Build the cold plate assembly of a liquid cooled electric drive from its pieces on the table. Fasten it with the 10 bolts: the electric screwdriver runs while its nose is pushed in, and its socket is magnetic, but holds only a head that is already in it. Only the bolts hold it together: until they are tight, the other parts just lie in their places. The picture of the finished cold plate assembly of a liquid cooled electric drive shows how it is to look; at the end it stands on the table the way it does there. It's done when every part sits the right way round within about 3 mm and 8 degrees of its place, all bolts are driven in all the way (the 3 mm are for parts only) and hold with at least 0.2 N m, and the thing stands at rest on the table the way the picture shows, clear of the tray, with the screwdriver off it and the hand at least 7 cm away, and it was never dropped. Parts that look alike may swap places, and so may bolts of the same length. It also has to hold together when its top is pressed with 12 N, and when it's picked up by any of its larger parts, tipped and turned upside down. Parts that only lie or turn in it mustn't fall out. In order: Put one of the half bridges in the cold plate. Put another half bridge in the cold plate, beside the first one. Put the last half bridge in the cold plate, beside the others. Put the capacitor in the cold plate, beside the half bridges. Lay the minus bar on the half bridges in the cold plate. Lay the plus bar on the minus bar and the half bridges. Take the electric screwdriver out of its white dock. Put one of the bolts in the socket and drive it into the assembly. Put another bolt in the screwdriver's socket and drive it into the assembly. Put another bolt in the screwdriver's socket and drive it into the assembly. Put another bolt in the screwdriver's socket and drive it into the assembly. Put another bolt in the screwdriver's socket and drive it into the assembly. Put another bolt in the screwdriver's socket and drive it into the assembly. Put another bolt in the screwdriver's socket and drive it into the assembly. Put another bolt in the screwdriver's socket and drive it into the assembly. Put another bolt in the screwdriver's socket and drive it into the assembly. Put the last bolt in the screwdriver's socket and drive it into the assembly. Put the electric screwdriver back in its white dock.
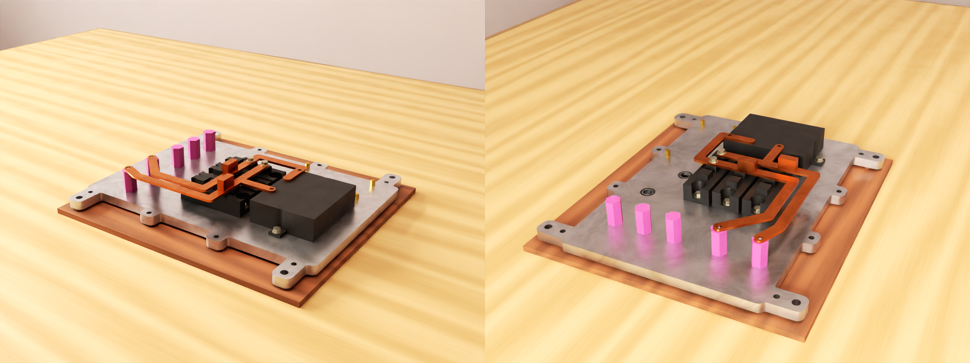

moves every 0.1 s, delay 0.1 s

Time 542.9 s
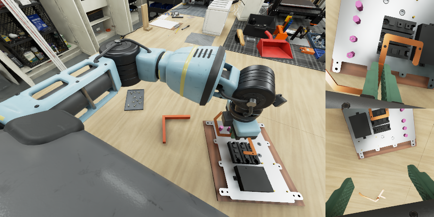C552 R598541281500600500506500600091e622515214 L565598293526597499494500400007e476545322 E528552

L527515482500499499500
L518523489500499499500
L509526495
L502522499
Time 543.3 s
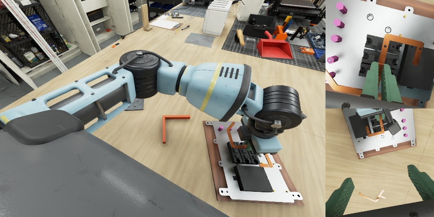C552 R598541281500600500506500600091e622515214 L572606289526597499495500400007e485550316 E528552

L500514500
hold
hold
hold
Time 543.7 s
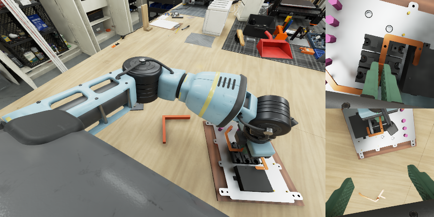C552 R598541281500600500506500600091e622515213 L572610289527596499495500400007e485552315 E528552

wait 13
L500501500
L501502500
L501503499
L500503499
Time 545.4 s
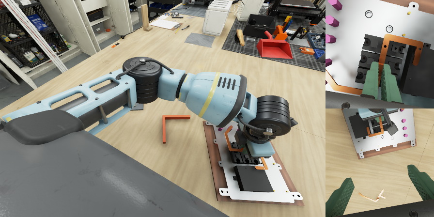C552 R598541281500600500506500600091e622515213 L572610289526596499495500400007e485553315 E528552

L500503500
L500503500
L500502500
hold
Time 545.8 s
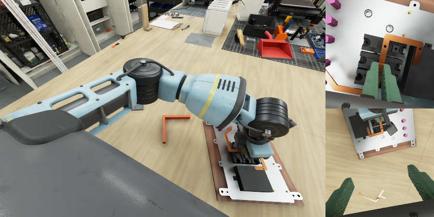C552 R598541281500600500506500600091e622515214 L572612289526596499495500400007e485553315 E528552

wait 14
L500501500500500500514
L500501500500500500511
hold
hold
